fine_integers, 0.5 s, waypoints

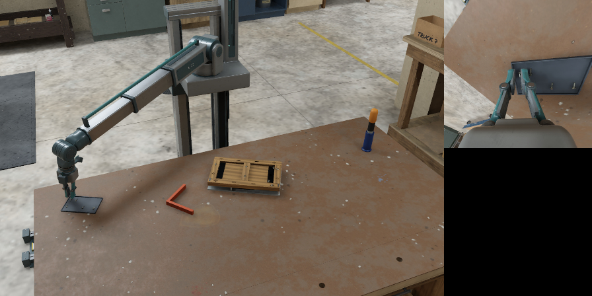R 603 -767 33, -6 -11 -99, 51 85 -12, 11. Base. Camera 2134 -567 1209, -79 25 -56, 31 95 -2
60280,-76660,3339,-8249,-29993,1894,1077,0,0,0

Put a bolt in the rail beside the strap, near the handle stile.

60261,-76431,1908,-8109,-30028,1894,1079,1,7,0
